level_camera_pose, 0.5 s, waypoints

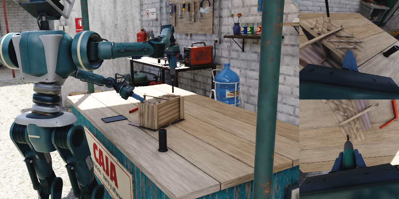R 129 249 1826, 13 99 9, -57 0 82, 32. L -61 431 1747, 86 47 -19, -22 1 -98, 0. Base. Camera 599, -1 24 97, 100 3 0
R532562706513599509443500582032 L485608687586547481478501402000 B500500500

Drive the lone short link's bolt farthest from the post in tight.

R536562707513599509443500582000
